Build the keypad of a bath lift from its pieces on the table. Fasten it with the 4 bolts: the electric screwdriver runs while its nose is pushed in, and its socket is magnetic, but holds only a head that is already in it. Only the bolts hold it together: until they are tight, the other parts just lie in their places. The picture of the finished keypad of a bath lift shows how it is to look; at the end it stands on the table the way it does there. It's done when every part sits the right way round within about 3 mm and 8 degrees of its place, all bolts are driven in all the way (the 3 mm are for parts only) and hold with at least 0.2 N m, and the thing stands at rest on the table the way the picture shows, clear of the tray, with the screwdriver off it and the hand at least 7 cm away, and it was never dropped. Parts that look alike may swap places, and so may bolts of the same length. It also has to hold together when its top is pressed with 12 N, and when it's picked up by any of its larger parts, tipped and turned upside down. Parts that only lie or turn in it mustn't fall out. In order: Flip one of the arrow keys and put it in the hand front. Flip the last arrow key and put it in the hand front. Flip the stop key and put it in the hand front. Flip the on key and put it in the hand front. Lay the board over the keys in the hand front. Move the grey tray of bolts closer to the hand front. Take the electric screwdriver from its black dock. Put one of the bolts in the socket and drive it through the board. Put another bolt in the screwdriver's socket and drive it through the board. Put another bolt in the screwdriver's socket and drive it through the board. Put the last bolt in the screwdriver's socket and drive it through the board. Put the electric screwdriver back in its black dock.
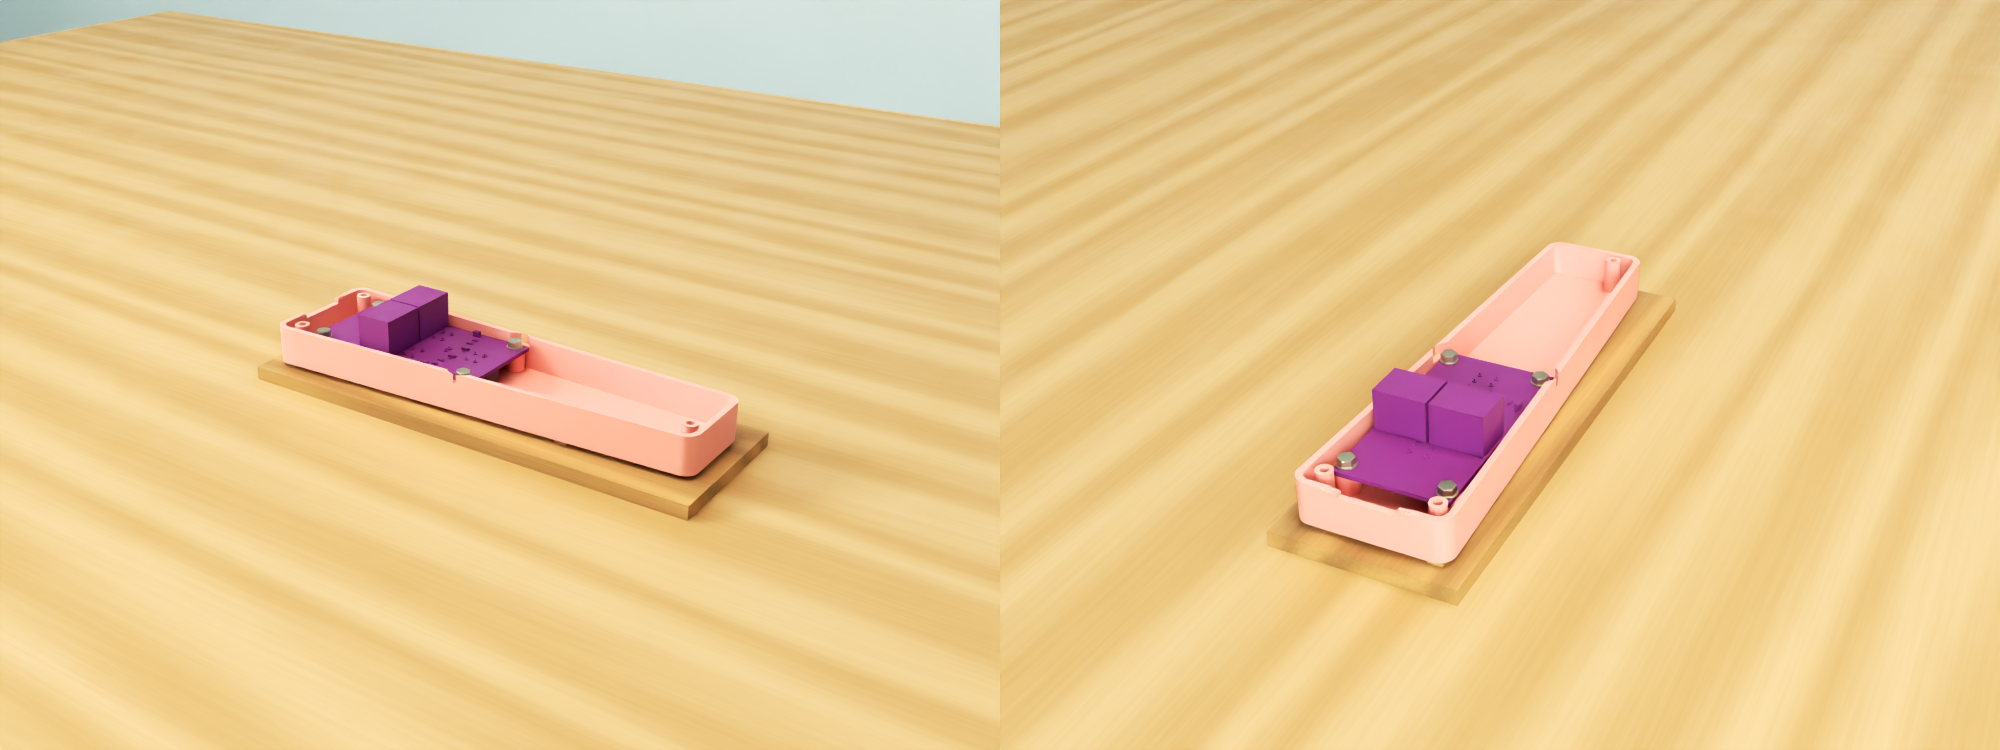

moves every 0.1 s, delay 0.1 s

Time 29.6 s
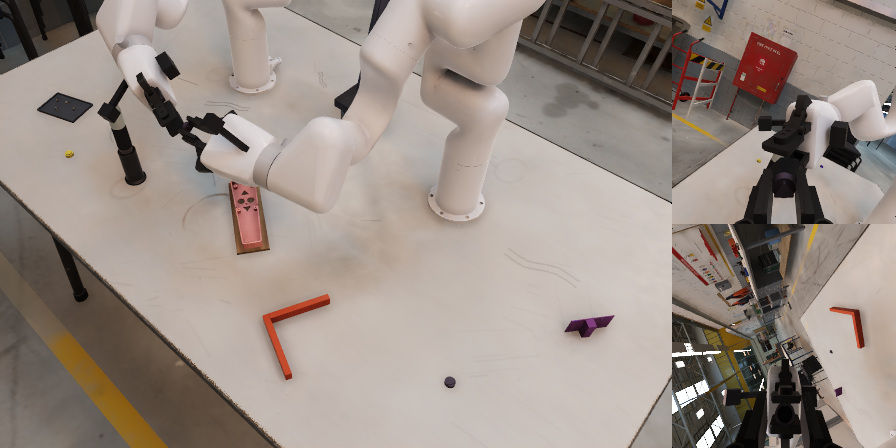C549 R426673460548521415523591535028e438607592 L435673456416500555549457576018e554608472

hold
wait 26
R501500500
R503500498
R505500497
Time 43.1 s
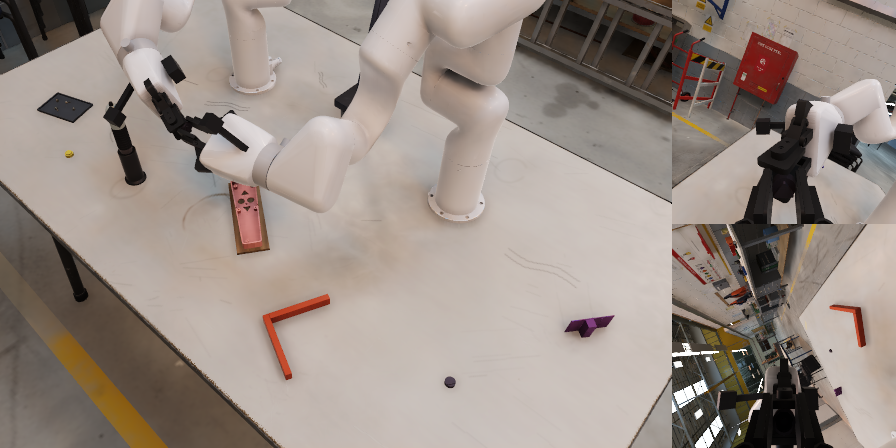C549 R429674458549522416523590536018e439607590 L435673456416500554549457576018e554608472

hold
hold
R499500501 L501500499
R492500506500500502500 L510500494
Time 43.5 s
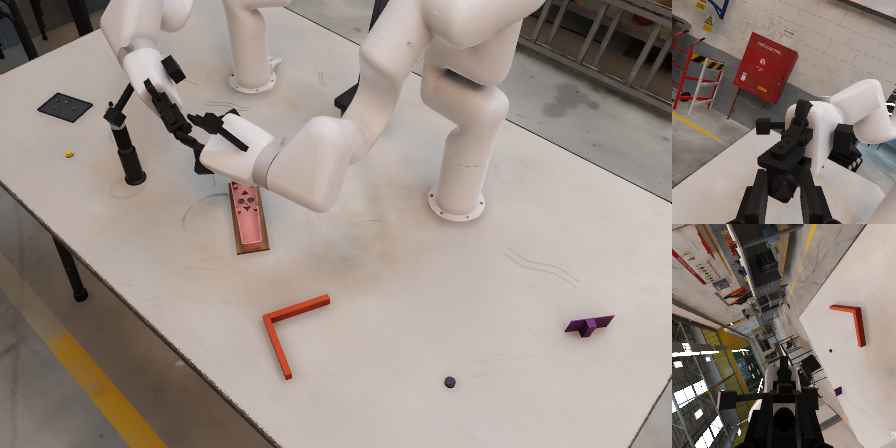C549 R429674458549522416523590536018e439607590 L435673456416500554549457576028e554608472

R484501512499499505500 L523501486500500499500
R486507514497494515500 L535503477501499494500
R498515514496489526500 L542504473503500487500
R507518512494486531500 L544506470504499481500
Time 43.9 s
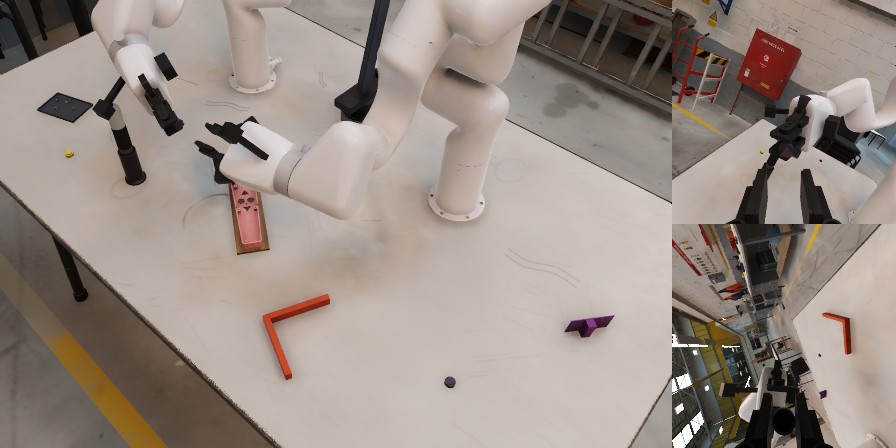C549 R425676463550527418507594535018e438607592 L446674449416504553546454576028e558607474

R510517511493484533500 L546509468504498476500
R512518509494482532500 L545511470505497474500
R512519509493480532500 L545512469505495473500
R512521510493478530500 L545514471504494473500
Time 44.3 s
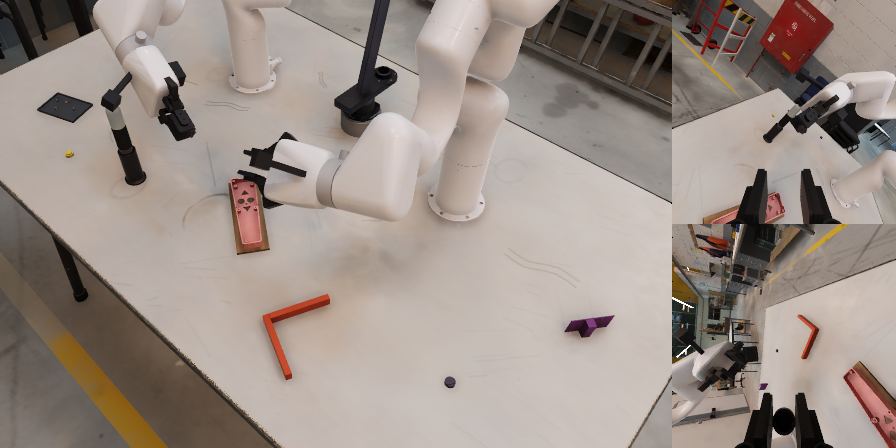C549 R428683467552544427456587521018e439607594 L464678436419529551524436573028e565607480

R512521510493477529500 L546515471503493473500
R512520510493476527500 L546516472503492474500
R511521511493474527500 L547517471503491474500
R511521511493474524500 L546518472502490475500
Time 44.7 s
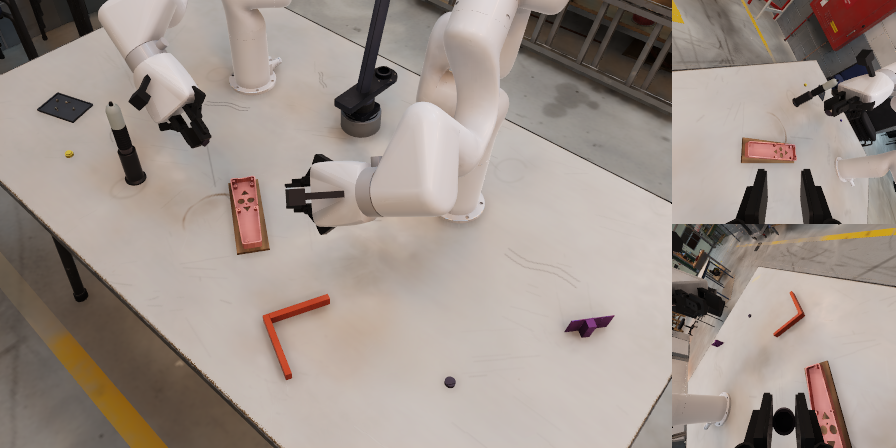C549 R434694472553561441419557485018e439607592 L486686423431558544486430570028e569607485

R511521511492472523500 L546520472501489476500
R511522511492470522500 L546521472500488476500
R510523510493469520500 L546521471499487477500
R511524510493468518500 L544520471499486477500
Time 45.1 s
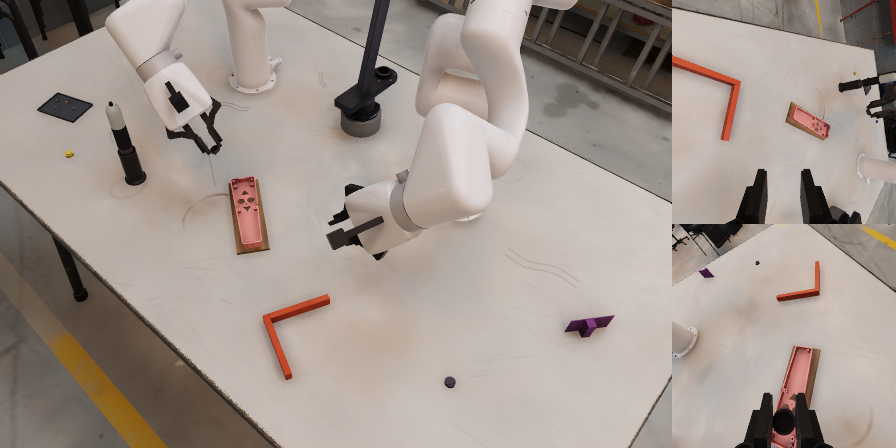C549 R439703477554573457421526445018e440607588 L505694411447578533452440564028e569607485

R510524510492468516500 L542520472498486478500
R511524510492467515500 L541522472497486479500
R511524510493466514500 L543525471496485479500
R512525511493466511500 L542526473495484480500
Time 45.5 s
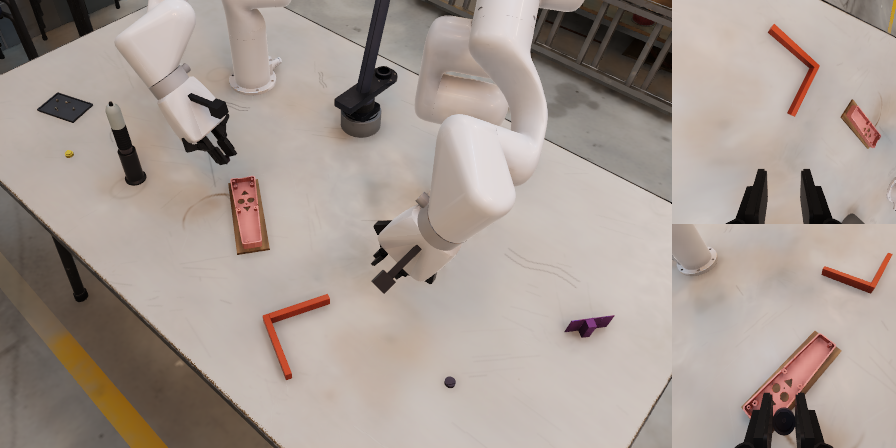C549 R443712481553580472448505415018e441607583 L521702401464590523428457554028e567607483

R513527512493464509500 L543526473494484481500
R512527510493465507500 L541526474494484482500
R510527509493466506500e508507475 L542526472493484482500
R507529507495474504500 L536525476492486485500
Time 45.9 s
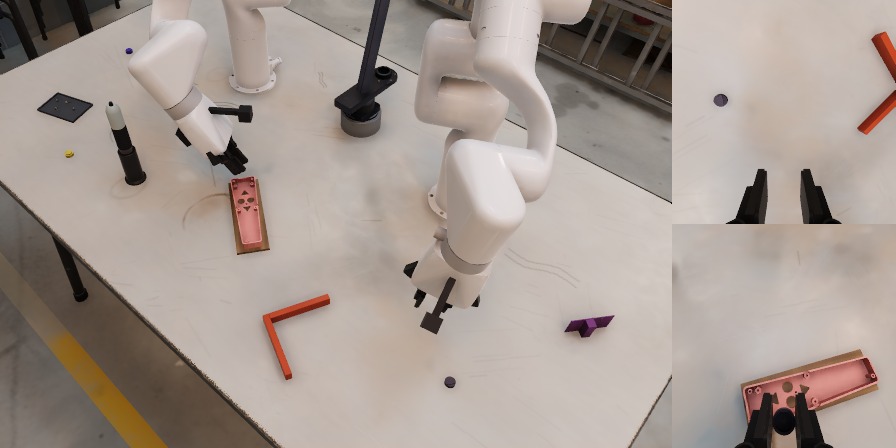C549 R448723485552585491496492400018e442609574 L539713389484598510409482536028e566607479

R504530504497483502500 L531523479493487487500
R501526502499492501500 L519521487495492491500
R501519501 L510519492497496495500
R500509499 L503512497
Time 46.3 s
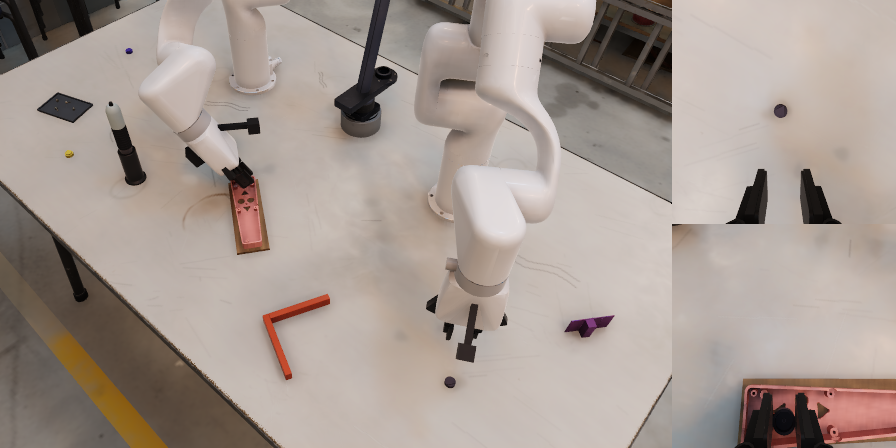C549 R449735487551586500519488403018e445613563 L550723382499600501403499522028e564607470

R500504501
hold
R500500500
hold
hold
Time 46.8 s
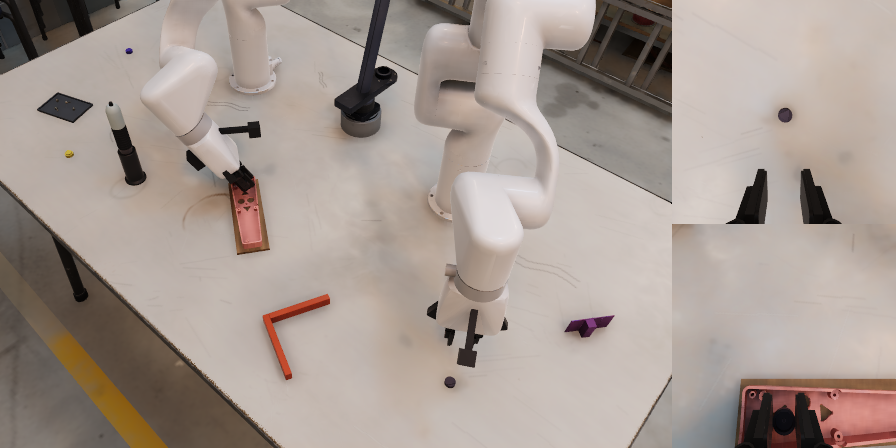C549 R449736487551586499519488402018e445613562 L550724381500600501403500522028e564607470

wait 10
R500503500
R500507500
R500509501
R499508500
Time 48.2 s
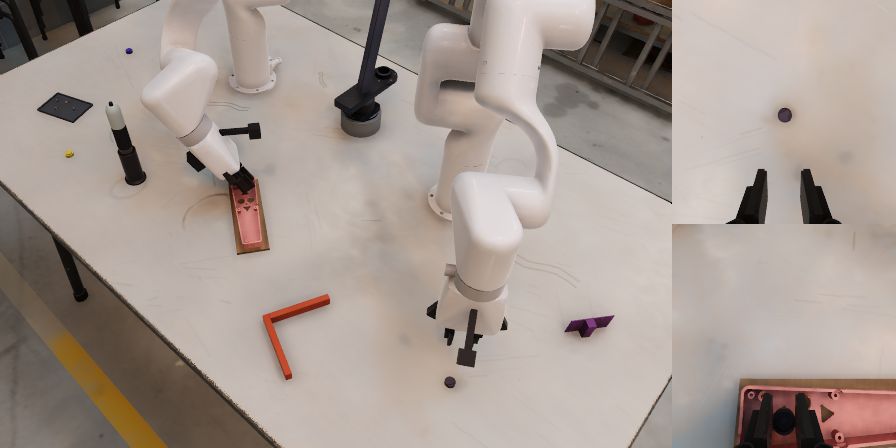C549 R449738487551586499519488402018e445614561 L550724381500600501403500522028e564607470

R499506500
R500504500
R500503499
hold
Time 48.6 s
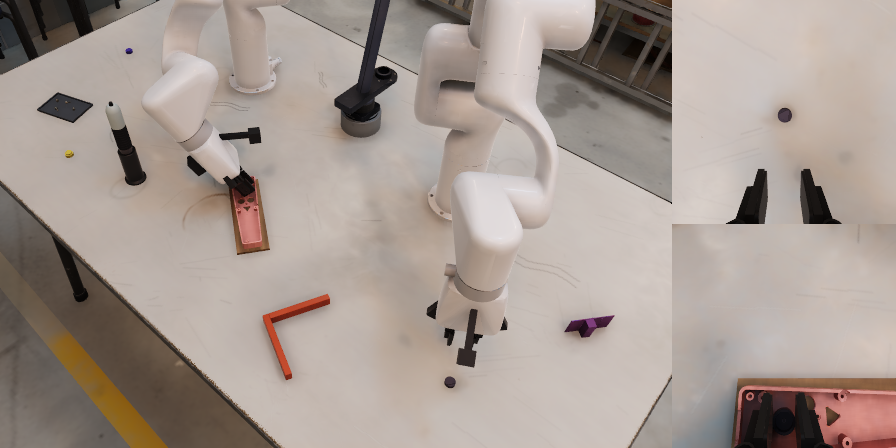C549 R449740487551586499519488402018e445615559 L550724381500600501403500522028e564607470

R500502500
R500502501
R499502502
R499502503
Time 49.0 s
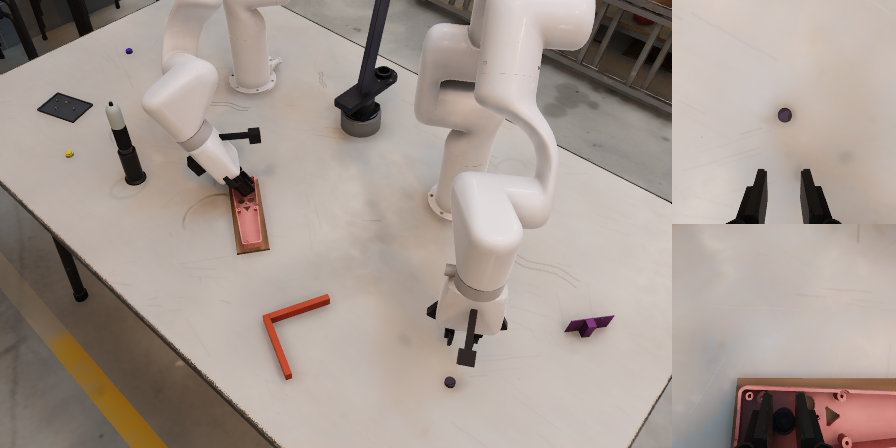C549 R449740487551586499519488403018e445615559 L550724381500600501403500522028e564607470

hold
R500502503
R500502503502500500500
R500502502504500501500
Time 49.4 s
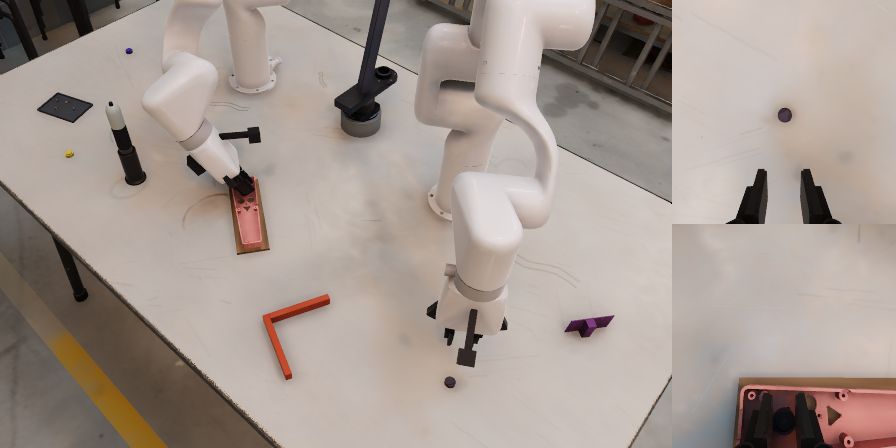C549 R449740487551586499519488402018e445615559 L550724381500600501403500522028e564607470

R500502500505500501500
R501502500505500501500
R501501500505500501500
R501501499506500501500
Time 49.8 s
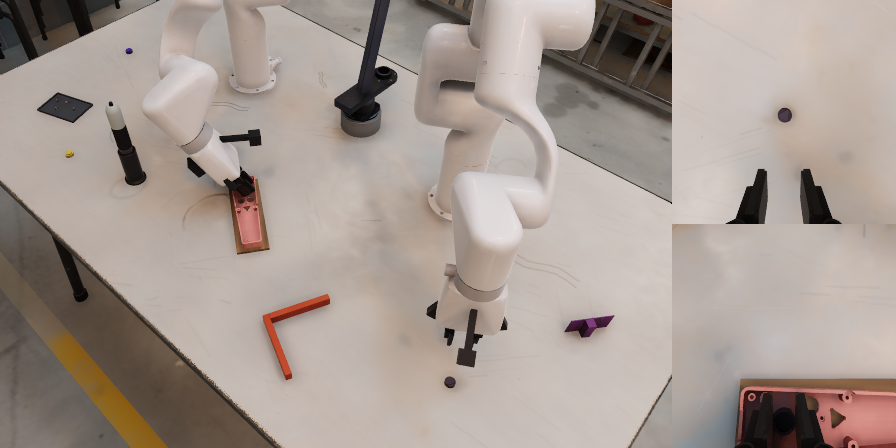C549 R449741487550587505519495402018e446616558 L550724381500600501403500522028e564607470

hold
R500501499502500500500
hold
hold
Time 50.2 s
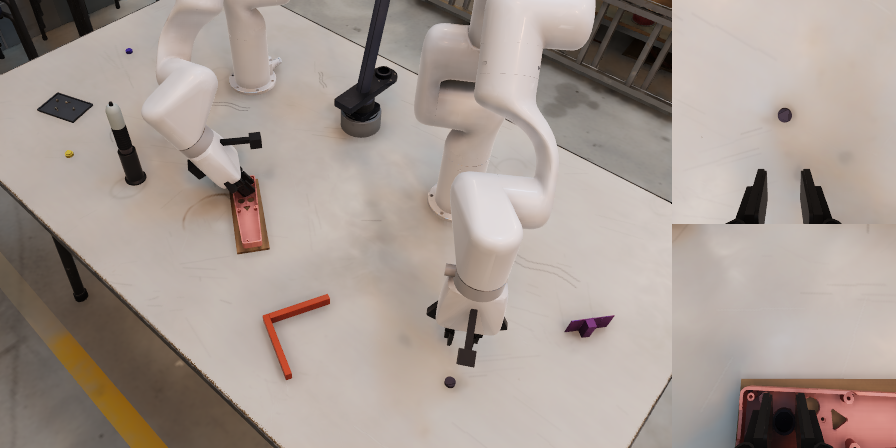C549 R449741487549586510519500402018e446617556 L550724381500600501403500522028e564607470

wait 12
R500500500500500501514
R500500500500500501505
hold
R500500499
R500496499
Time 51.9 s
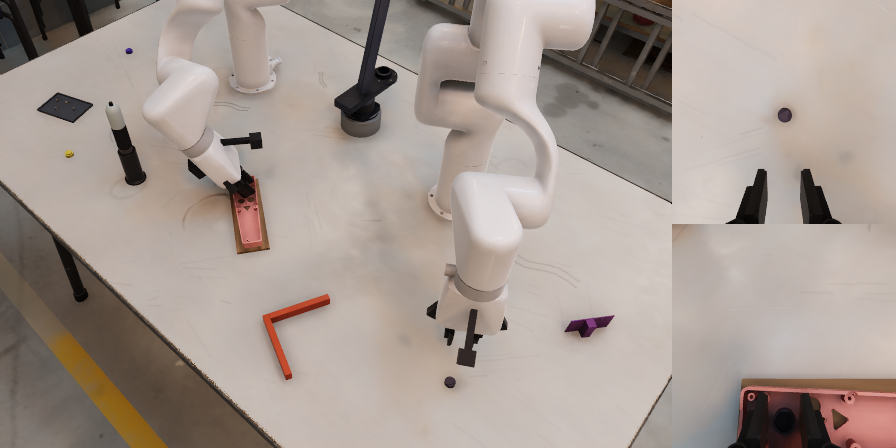C549 R449741487549587510519500402030e446617556 L550724381500600501403500522028e564607470

R500487499499500502500
R499480499498500507500
R498483500497500518500
R498489502496500526500
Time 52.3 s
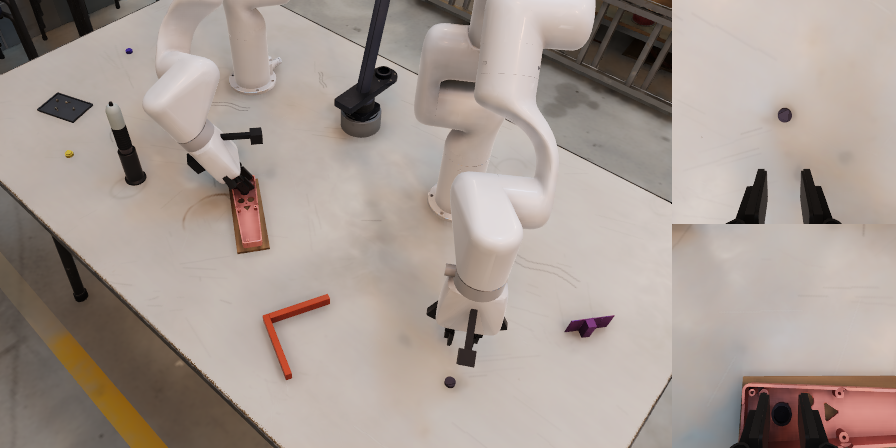C549 R449736487545589508518500402024e446614560 L550724381500600501403500522028e564607470

R499491500494499527500
R498493500495500523500
R500494500496500518500
R500496500497500513500
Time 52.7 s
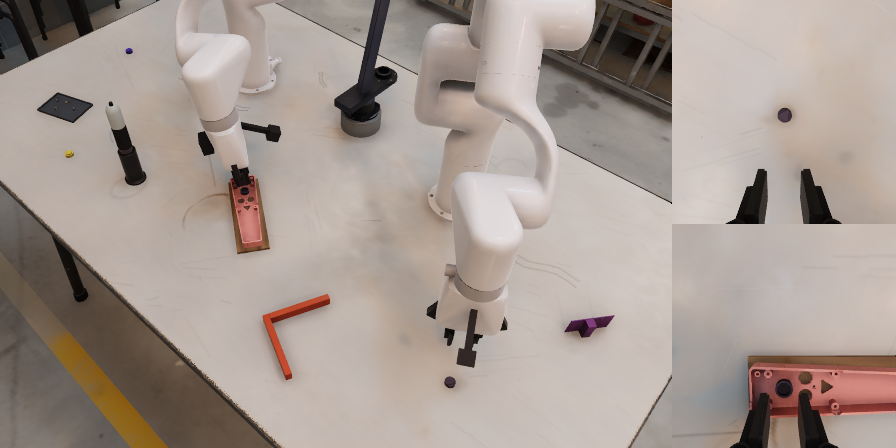C549 R448732487512599502519500402024e448610571 L550724381500600501403500522028e564607470

hold
R500500500
hold
hold
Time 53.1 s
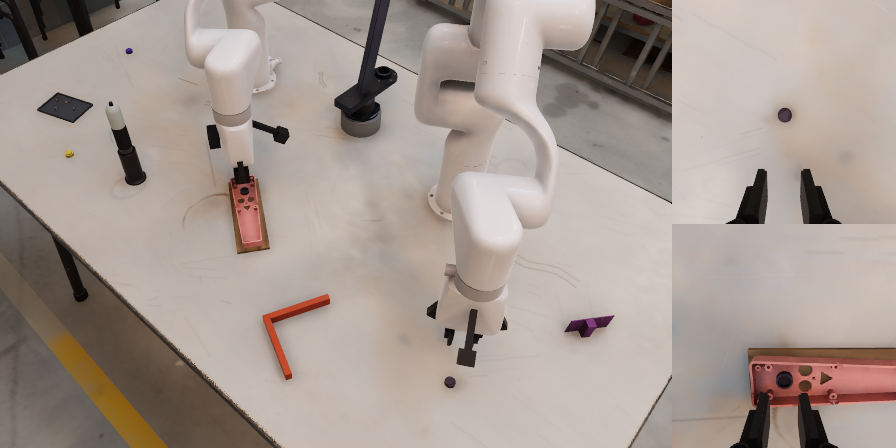C549 R448731487500600500518500402024e448609573 L550724381500600501403500522028e564607470

hold
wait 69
L500502499500498500500
L498512493500490500500
L496523487500480500500
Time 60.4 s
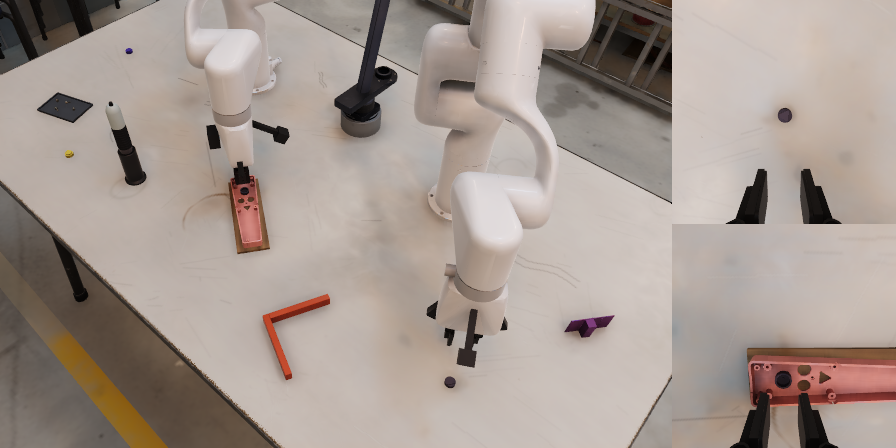C549 R448731487500600500519500402024e448609573 L550724381500600500402500521028e564608470

L495531482500474500500
L495532480499473500500
L497528486499480500500
L498521492499488500500
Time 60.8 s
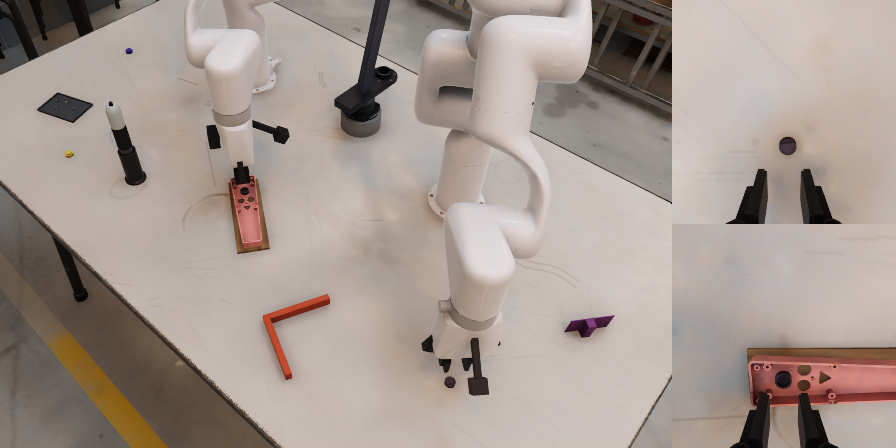C549 R448731487500600500519500402024e448609573 L548736375500600501401500488028e561611456

L499511496499494500500
hold
hold
hold
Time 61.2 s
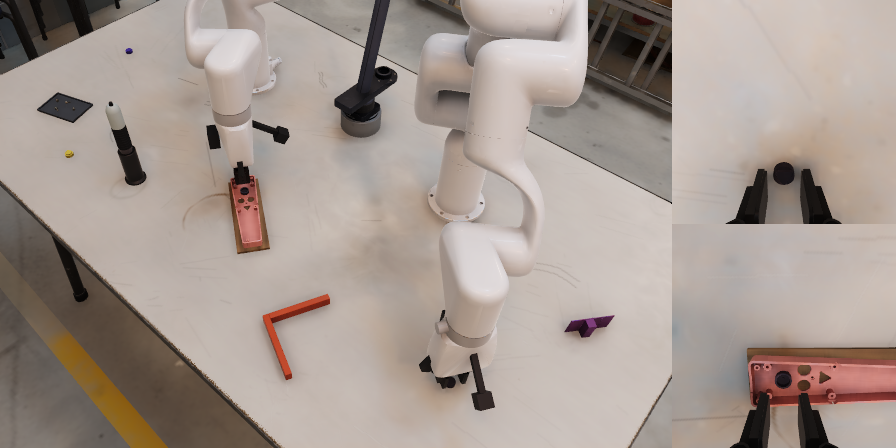C549 R448731487500600500519500402024e448609573 L547741372500600500403500477028e559613451

hold
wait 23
L500503500
L500506500
L500508501
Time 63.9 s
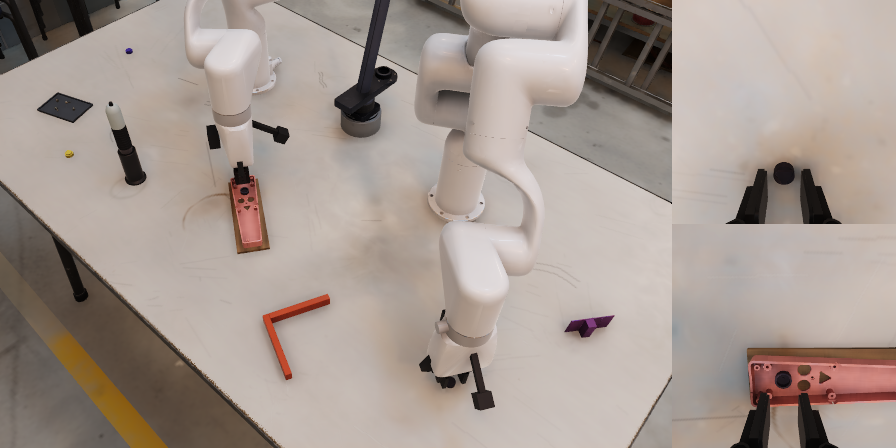C549 R448731487500600500519500402024e448609573 L547742372500600500403500477028e559613451

L500506500
L499504500
L499502500
hold
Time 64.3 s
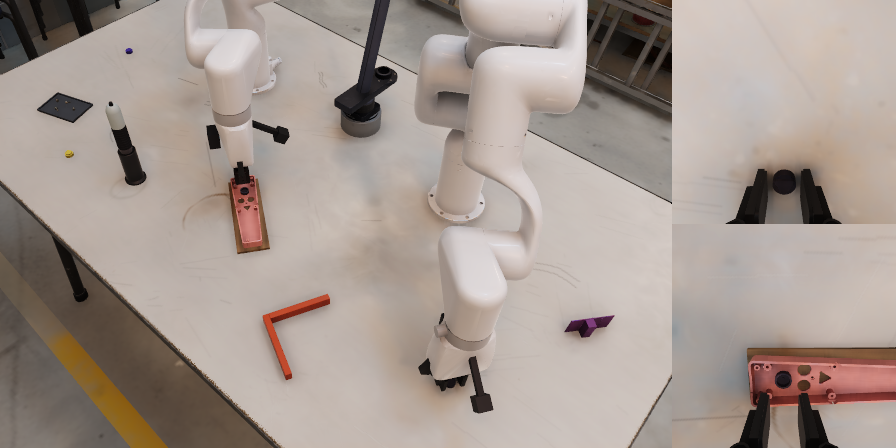C549 R448731487500600500519500402024e448609573 L547744373500600500403500477028e559614449

L500501500
L500501500500500500484
hold
hold
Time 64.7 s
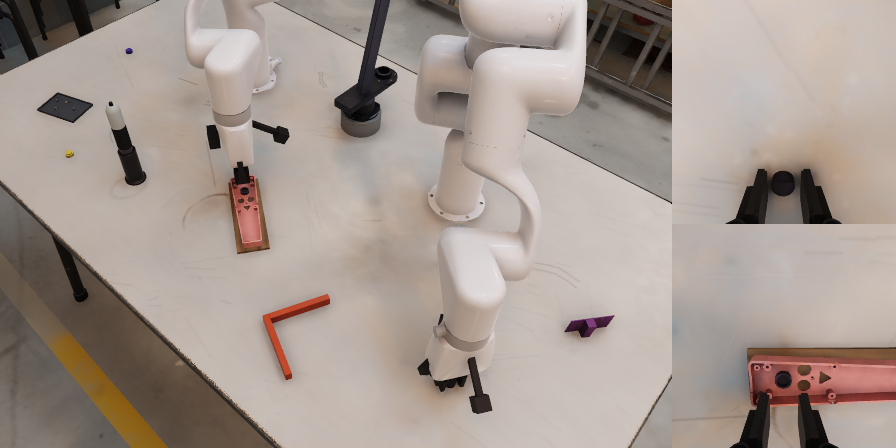C549 R448731487500600500519500402024e448609573 L547745373500600500403500477028e559614449

hold
hold
hold
hold
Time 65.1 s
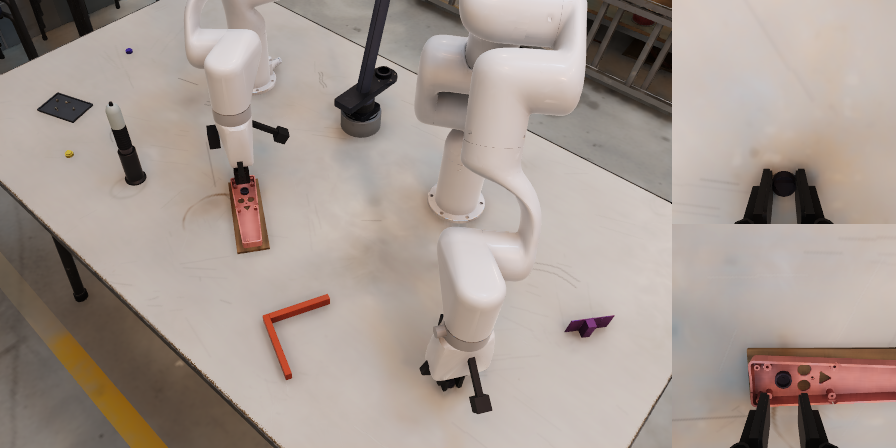C549 R448731487500600500519500402024e448609573 L547745373500600500403500477019e559614449

L500500500500500500490
hold
hold
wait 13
R500498500500500500504 L500497500
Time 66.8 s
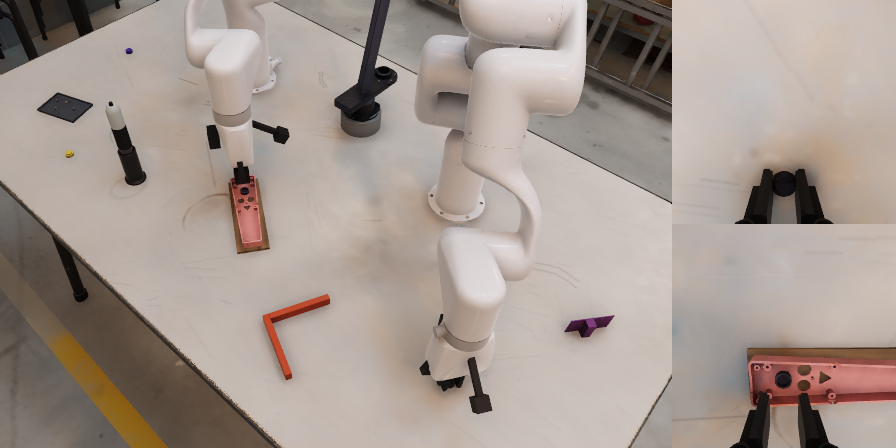C549 R448731487500600500519500402024e448609573 L547745373500600500403500477018e559614449

R498489500499502500500 L499486501
R497479498498507499500 L496474503501502502500
R494476495494518495500 L488466509503507505500
R492478494492526492500 L479465517505512508500
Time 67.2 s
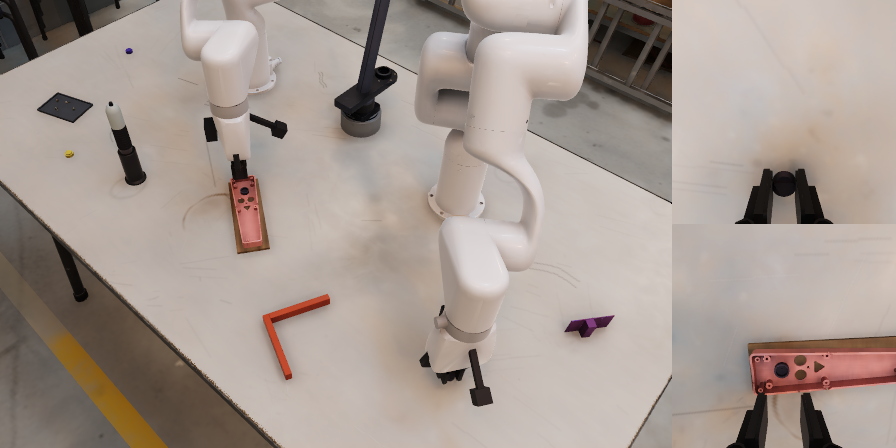C549 R447725486501600497511497401028e446609576 L546738374498600501402498479018e560612453

R488478493491531490500 L469465522506516512500
R490478493491532489500 L466468525506518514500
R488478493491533487500 L463470526506519516500
R489479493492532486500 L463472526505520516500
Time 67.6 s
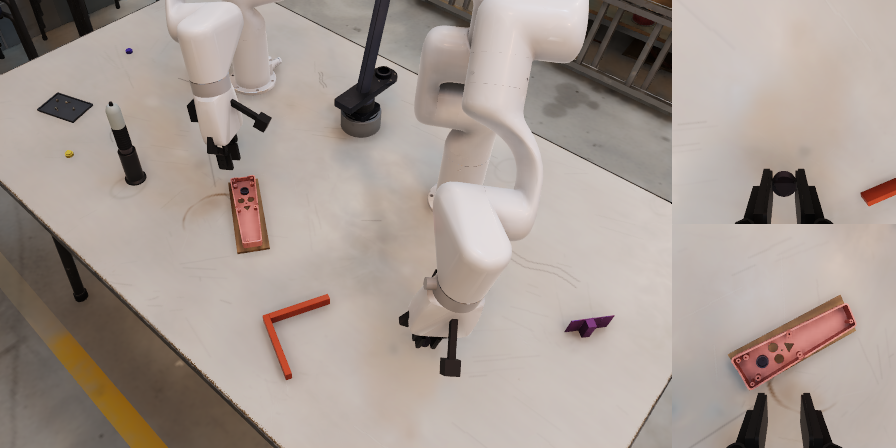C549 R443716483511598481465486407028e441607586 L533723383482598510402482502018e562609464

R489479492493531484500 L463473526505519517500
R490479493494530483500e488501518 L462472526503519518500
R489480493495529482500 L463474526502518519500
R489479493495529481500 L462474527502519520500
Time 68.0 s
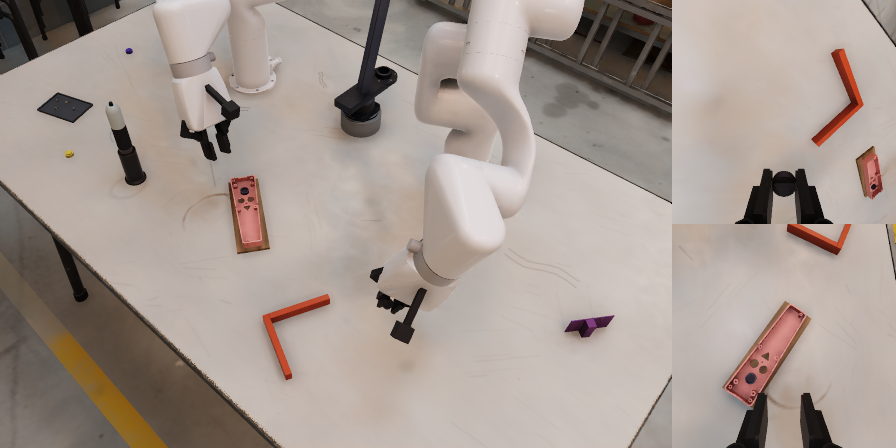C549 R438707480521591464425491434028e437607594 L518712394464591522413459526018e563607472

R489480493496528479500 L463475528501518520500
R489480493497527478500 L462475529500517521500
R489481492497527477500 L461475529499517522500
R489481492498525476500 L461477528498516523500
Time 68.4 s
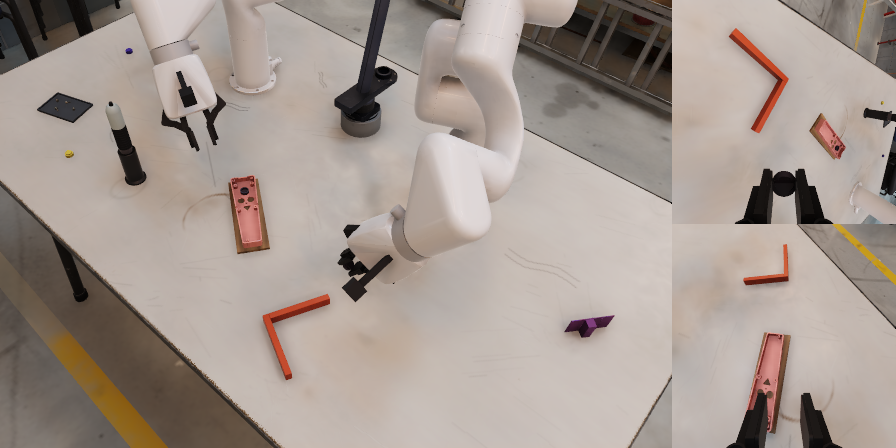C549 R433698477529581449406515469028e434608600 L503701406447578534437437546018e564607477

R488482493499524474500 L460477529497515524500
R487481492499523474500 L461479528496514524500
R489483493500522473500 L460480529495513524500
R489482493500521472500 L459480530495512525500
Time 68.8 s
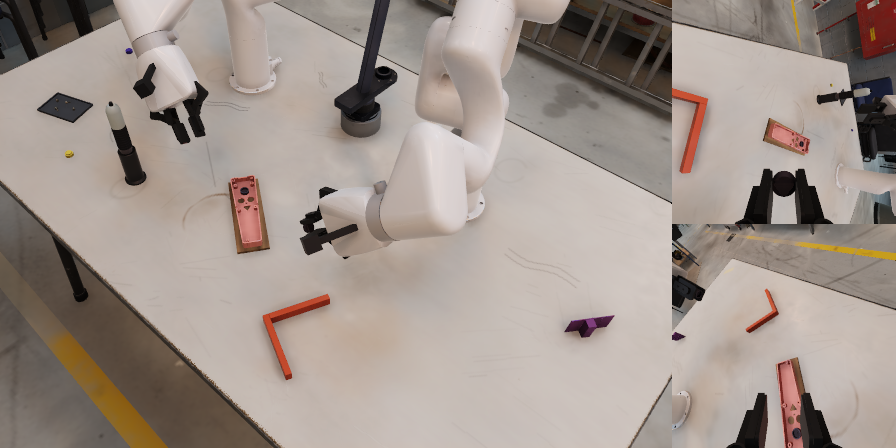C549 R428690474538565434416554505028e430609604 L484691420431557544476424561018e564607479

R488483493501520470500e490503504 L459480531494511526500
R489484493502518470500 L461481530494509526500
R489483493502517469500 L461481531493508527500
R489483493502515468500 L461481532492507527500
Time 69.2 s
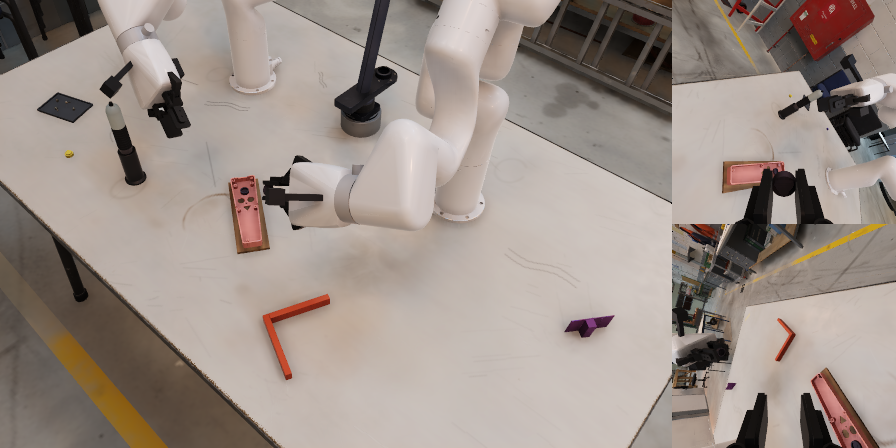C549 R424684471543551425446581524028e427610605 L469683431422537551509427568018e564607479

R489485493503514468500 L460482531492505528500
R489485493503512468500e494501497 L459485531492504527500
R493485492503510468500 L459488530493502524500
R496487490503508471500 L461489527494501520500
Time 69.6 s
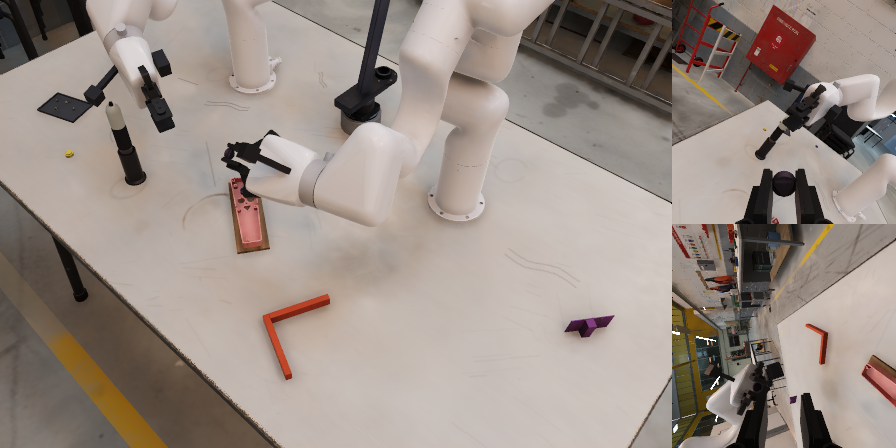C549 R419677468547532418494594534028e425610604 L453676444417512554540446574018e561607477

R508490486502505478500 L464493525496500514500
R516496485501503487500 L469497520498499508500
R519498487 L476498515499499503500
R513499491500501499500 L483500511
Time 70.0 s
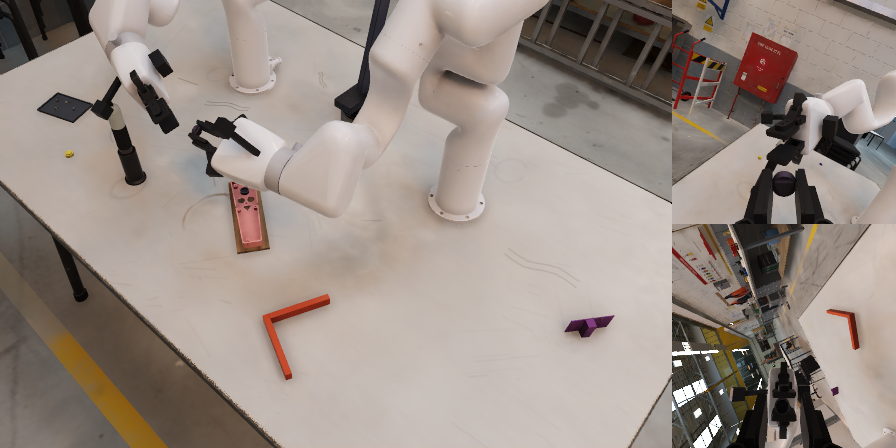C549 R424674462549521415523591536028e426609598 L438673454416500554549458576018e555608473

R507499496 L491501506
hold
R500500500
L500499500
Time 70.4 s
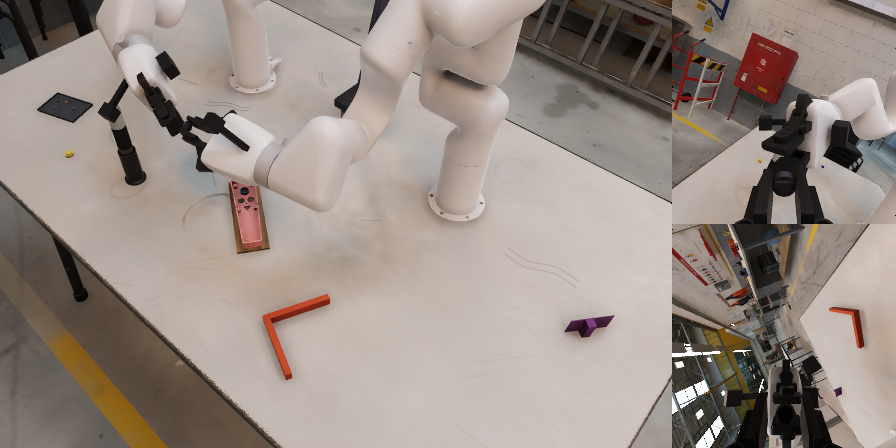C549 R426673461548521415523591536028e426609597 L435674456416500554549458576018e554608473

hold
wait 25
R501500500
R503500498
R505500497
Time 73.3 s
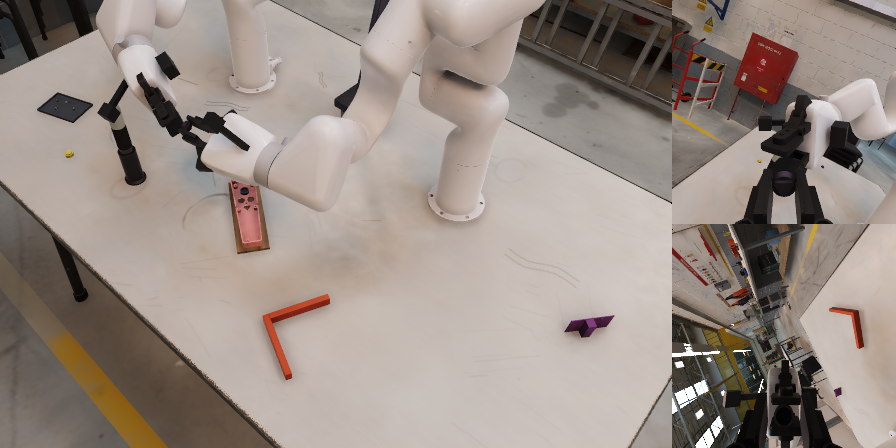C549 R426674461548521415523591536028e427609597 L435673456416500554549458576018e555608473

R506500496
R505500497
R505500497
R503500498501500500500
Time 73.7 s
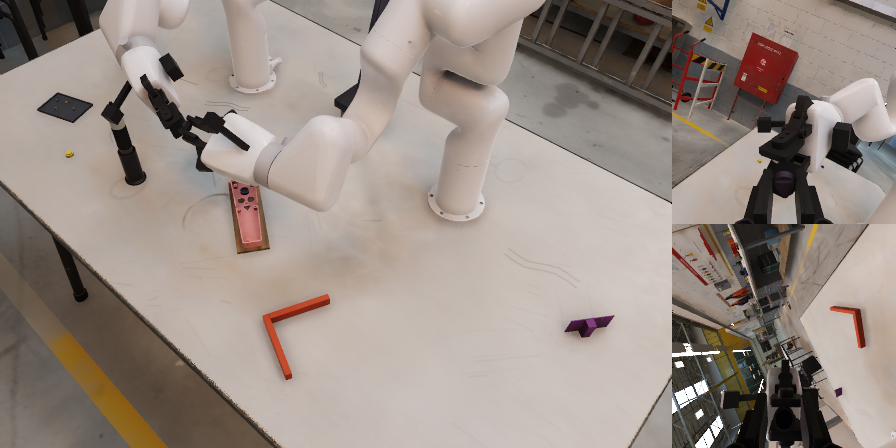C549 R428673459548521415523591536028e427609596 L435673456416500554549458576018e555608473

R502500498
hold
R501500500
hold
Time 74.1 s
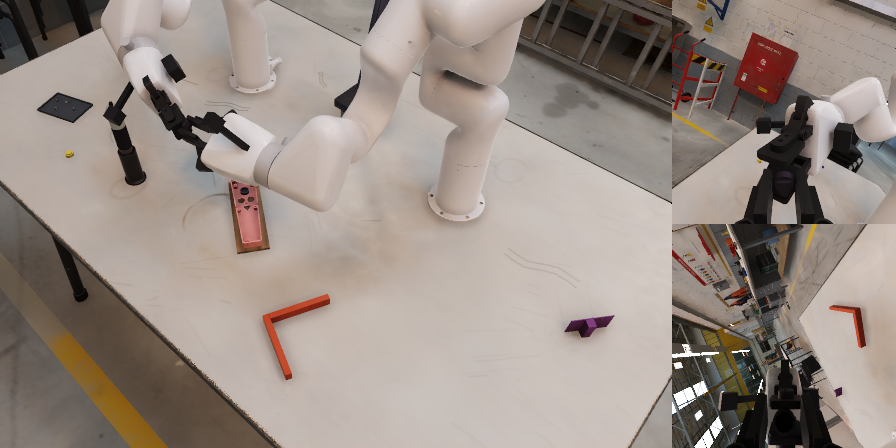C549 R429674458548522415523590536028e428609595 L435673456416500554549458576018e555608473

R500500500500500500484
hold
hold
hold
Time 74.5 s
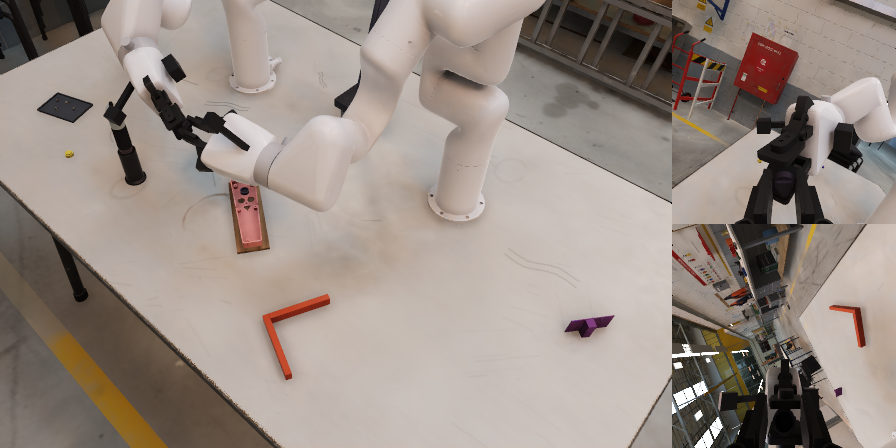C549 R429674459548522415523590536027e428609595 L435673456416500554549458576018e555608473

hold
hold
hold
R500500500500500500490
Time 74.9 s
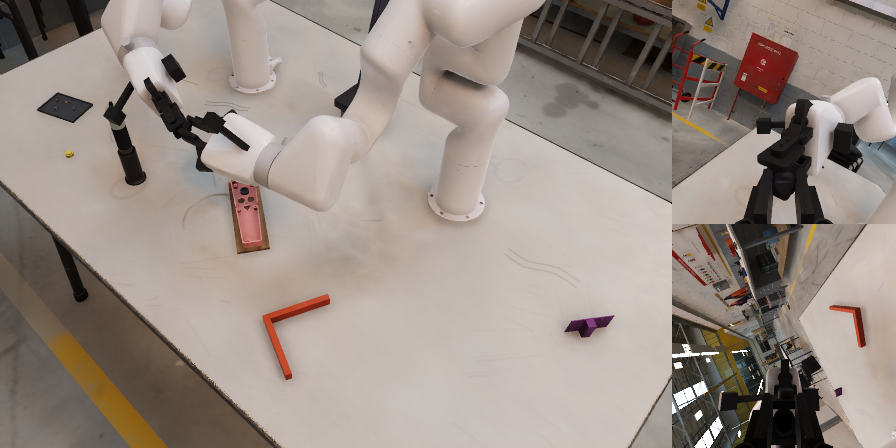C549 R429674459548522415523590536019e428609595 L435673456416500554549458576018e555608473

hold
hold
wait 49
L500500500500500500515
L500500500500500500509
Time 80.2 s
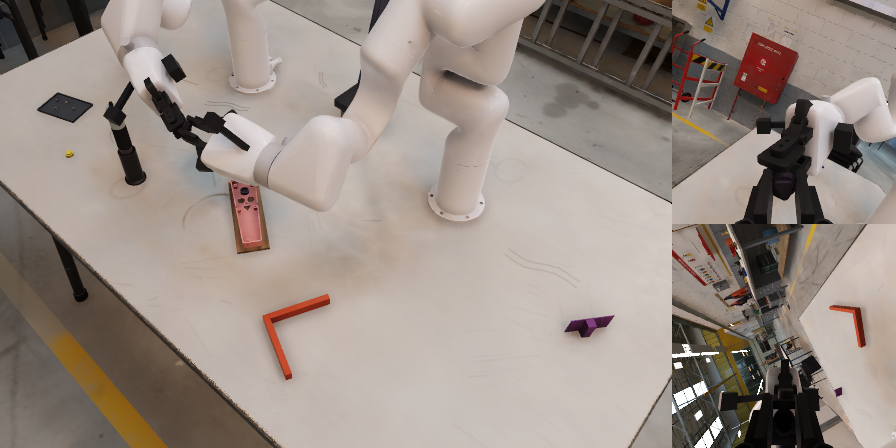C549 R429674459548522415523590536018e428609595 L435673456416500554549458576018e555608473

hold
hold
hold
hold
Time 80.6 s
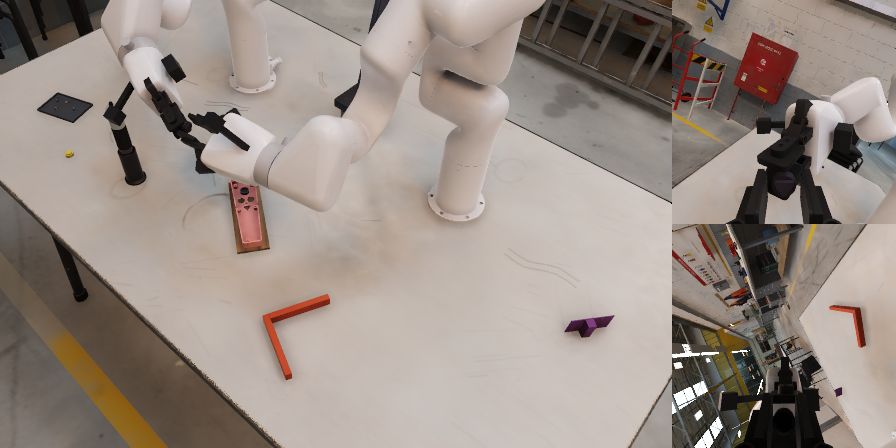C549 R429674458548522415523590536018e428609595 L435673456416500554549458576028e555608473

R496501503501499501500 L503500497
R489504508503498504500 L510500493
R491512507506494510500 L518501486499500498500
R509525498512487520500 L525503480498500494500
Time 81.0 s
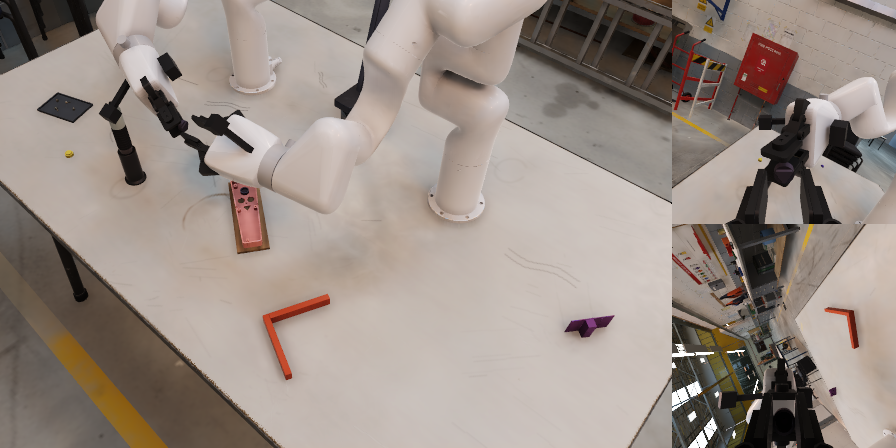C549 R425676461550529418516590541018e428609596 L439673453416501554548458577028e556608474

R526534491513481528500 L529507476496500487500
R528534491509477531500 L529511476494500478500
R521532496503474530500 L527513475492499472500
R520529500500470528500 L526515473490498469500
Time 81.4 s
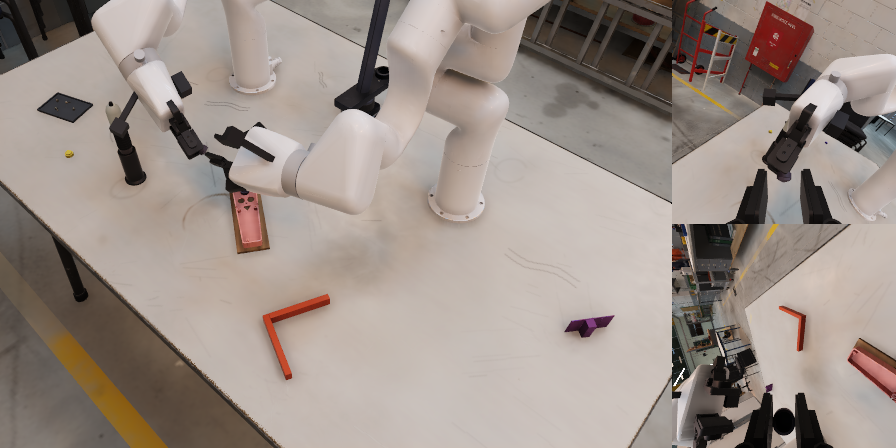C549 R434688458553558438471581550018e437608585 L449677445418523553538453579028e560607478

R517528503498468525500 L525517473489497469500
R513525505496466522500 L524517474488496469500
R512524507494465520500e521507476 L525519475488495470500
R511523509492464518500 L525520475488494470500
